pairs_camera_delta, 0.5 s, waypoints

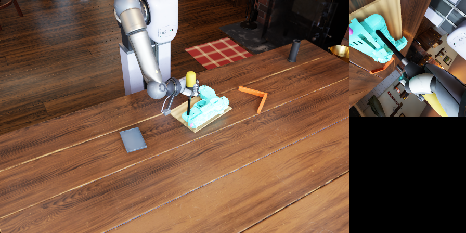R 106 -99 1184, 97 20 13, 0 -52 85, 0, tips 31 50 88, 16 28 67, 5 26 65, -7 22 61. Base. Camera 884, 1 -74 -67

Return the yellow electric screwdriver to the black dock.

position x=+0 y=-4 z=-4 rotation rx=-0.3 ry=-0.9 rz=-0.9 thumb thumb_x=-3 thumb_y=+11 thumb_z=-6 index index_x=+0 index_y=+9 index_z=-26 middle middle_x=+1 middle_y=+10 middle_z=-24 ring ring_x=-1 ring_y=+15 ring_z=-18 | base forward=+0 left=+0 turn_left=+0.0
